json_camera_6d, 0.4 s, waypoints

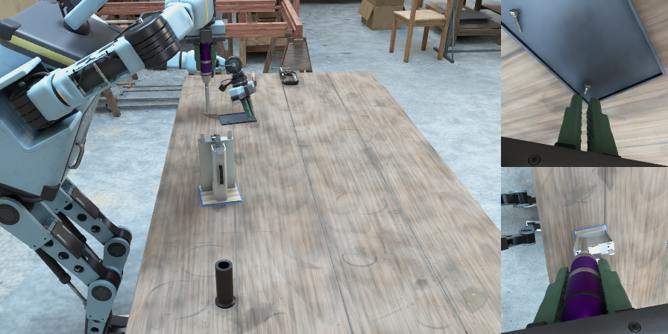R -129 -294 1424, 0 86 50, 98 -11 19, 31. L -1 -220 2025, 32 91 26, 59 -40 70, 8. Base. Camera 831, -1 -87 -49
{"right": {"position": [-0.129, -0.294, 1.424], "rotation": [-0.216, -0.490, 0.845, 0.976, -0.110, 0.186], "gripper": 0.031}, "left": {"position": [-0.001, -0.220, 2.025], "rotation": [-0.743, 0.077, 0.664, 0.586, -0.404, 0.702], "gripper": 0.008}, "base": [0.000, 0.000, 0.000]}

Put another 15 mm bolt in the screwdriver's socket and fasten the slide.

{"right": {"position": [-0.129, -0.294, 1.424], "rotation": [-0.216, -0.489, 0.845, 0.976, -0.110, 0.186], "gripper": 0.000}, "left": {"position": [-0.001, -0.204, 2.033], "rotation": [-0.744, 0.077, 0.664, 0.586, -0.405, 0.702], "gripper": 0.009}, "base": [0.000, 0.000, 0.000]}
